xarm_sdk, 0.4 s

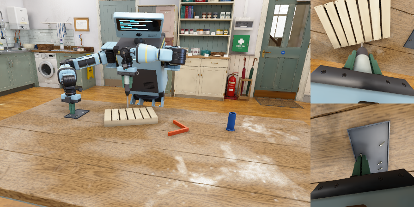R 523 -325 15, 0 0 -100, -6 100 0, 2. L 418 17 192, 0 -1 -100, 1 -100 1, 35. Base. Camera 1623 489 491, -93 -22 -31, -24 97 2
right.set_servo_cartesian([523.2, -324.5, 15.0, 180.0, -0.2, -176.5])
right.set_gripper_position(14)
left.set_servo_cartesian([417.7, 16.8, 191.7, 179.4, 0.2, 0.6])
left.set_gripper_position(273)
base.move(0.0, 0.0, 0.0)

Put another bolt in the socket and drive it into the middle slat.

right.set_servo_cartesian([523.4, -324.7, 14.0, 180.0, -0.3, -176.5])
right.set_gripper_position(0)
left.set_servo_cartesian([418.5, 12.9, 190.8, 179.9, 0.6, 0.5])
left.set_gripper_position(196)
base.move(0.1, 0.1, 0.0)
